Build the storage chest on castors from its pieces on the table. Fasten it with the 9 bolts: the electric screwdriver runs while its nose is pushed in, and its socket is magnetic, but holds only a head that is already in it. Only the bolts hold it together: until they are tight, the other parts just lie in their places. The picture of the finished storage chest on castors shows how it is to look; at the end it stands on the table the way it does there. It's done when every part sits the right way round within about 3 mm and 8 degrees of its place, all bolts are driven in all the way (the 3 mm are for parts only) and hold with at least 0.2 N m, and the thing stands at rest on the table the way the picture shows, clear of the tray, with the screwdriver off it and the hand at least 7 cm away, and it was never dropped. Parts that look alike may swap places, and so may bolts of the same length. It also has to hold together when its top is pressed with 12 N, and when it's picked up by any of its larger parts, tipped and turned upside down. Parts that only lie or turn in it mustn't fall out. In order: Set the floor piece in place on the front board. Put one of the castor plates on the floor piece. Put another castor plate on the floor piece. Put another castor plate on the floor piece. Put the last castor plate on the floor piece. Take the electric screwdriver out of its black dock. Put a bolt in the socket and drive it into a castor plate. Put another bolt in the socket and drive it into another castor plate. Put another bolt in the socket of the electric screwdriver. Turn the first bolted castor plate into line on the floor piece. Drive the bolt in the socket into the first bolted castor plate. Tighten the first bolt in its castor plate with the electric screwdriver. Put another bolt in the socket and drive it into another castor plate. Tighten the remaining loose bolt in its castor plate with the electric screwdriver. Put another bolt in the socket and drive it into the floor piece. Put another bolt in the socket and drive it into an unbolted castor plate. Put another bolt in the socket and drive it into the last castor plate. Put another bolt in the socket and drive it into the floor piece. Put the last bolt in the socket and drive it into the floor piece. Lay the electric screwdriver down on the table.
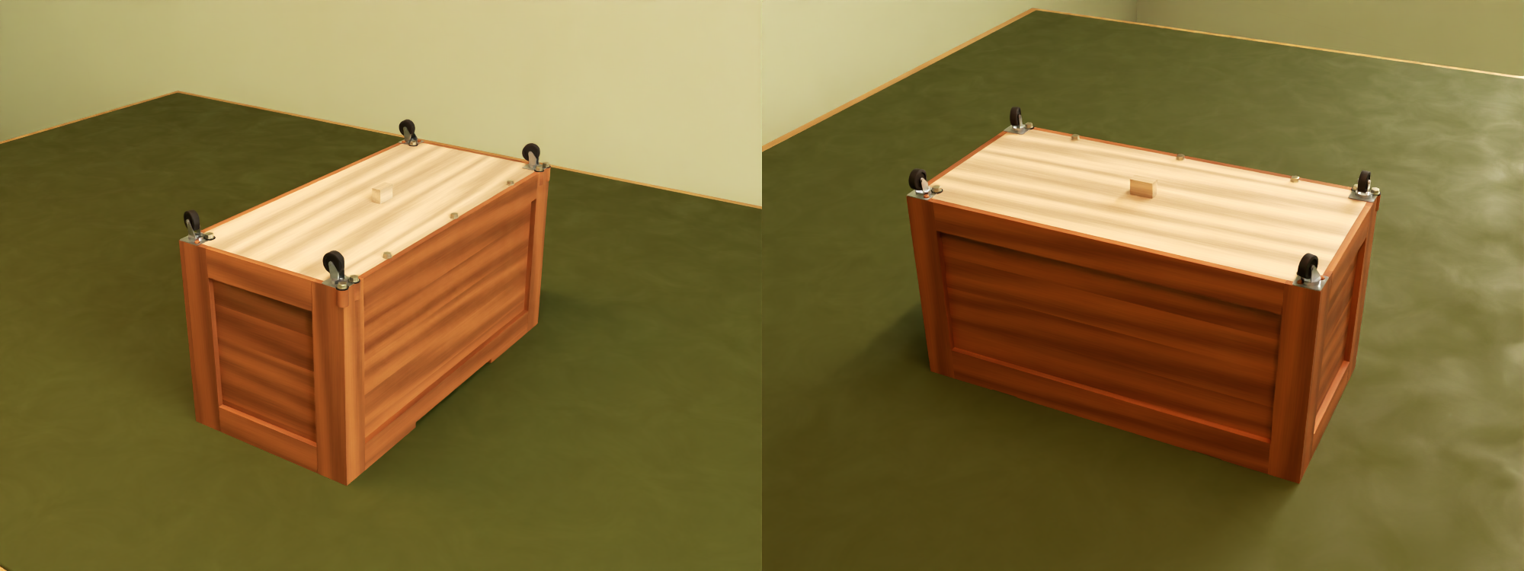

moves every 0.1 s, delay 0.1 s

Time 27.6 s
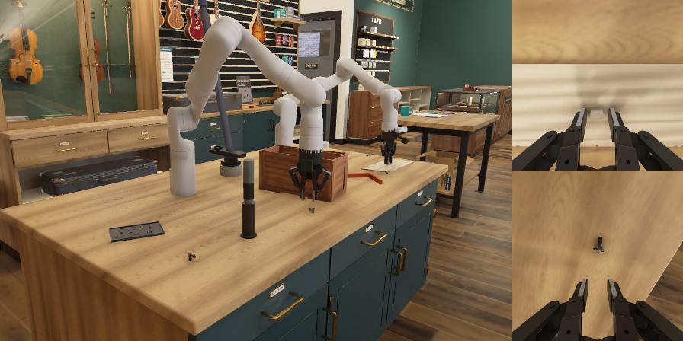C514 R541596558500600500595500467028e475474557 L665606740503600496432500427032e616494798

L500500499500500500468
hold
hold
hold
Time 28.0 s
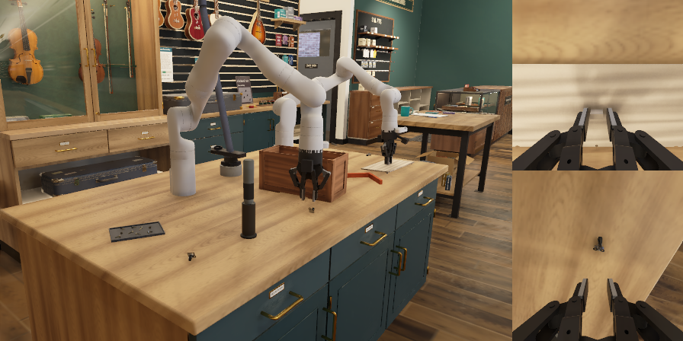C514 R541596558500600500595500467028e475474557 L665606740504600496432500427017e616494798

L500500500
hold
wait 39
R500498500500502500500 L500496500
R500495500500505499504 L501490501
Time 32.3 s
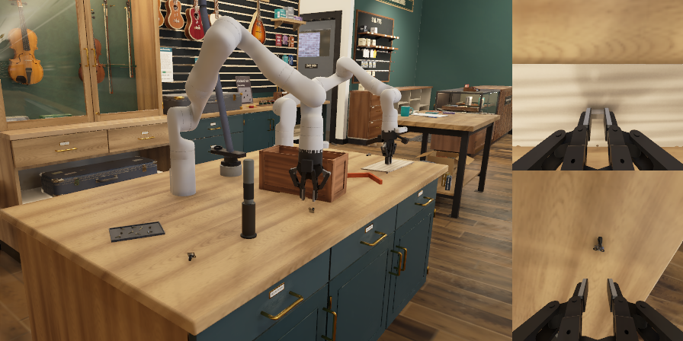C514 R541596558500600500594500467028e475473557 L665606740503600496432500427017e616494798

R501490499500509499500 L502476501
R501486500501514500500 L500463500
R500483500502518500500 L499453500500497500500e485477499
R499481500502520499500 L498449501500494501500
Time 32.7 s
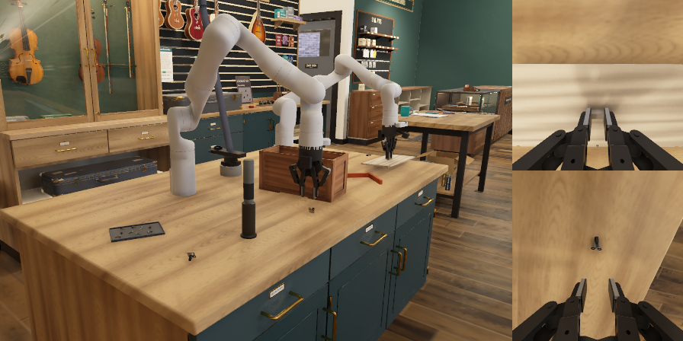C514 R541591559500600501588500452032e473470559 L665595740504600496432500427017e611487798

R498481500501520499500 L499448502500491501500
R500480501501520500500e495487512 L501447501500489501500
R500481501502519500500 L498450496500486501500
R501480500502520500500 L492453489500483501500
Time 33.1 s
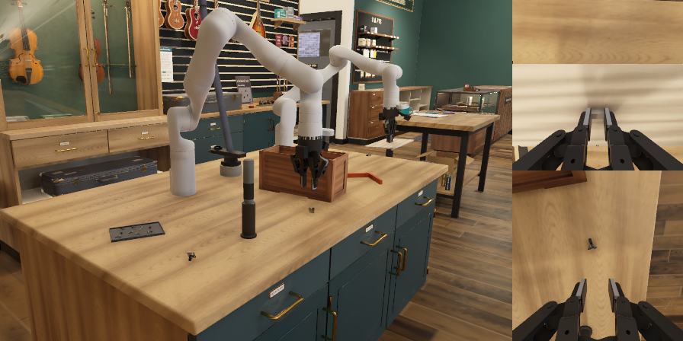C514 R541583559502600502570501429032e470465564 L665573741504600497443499418017e604476795

R500481500502520500500e496490511 L481461479500482501500
R501482501502519500504 L471471473500482501500
R500483500502519500500 L463481469500483501500
R501482500502520500500 L463486466500483501500e482477480
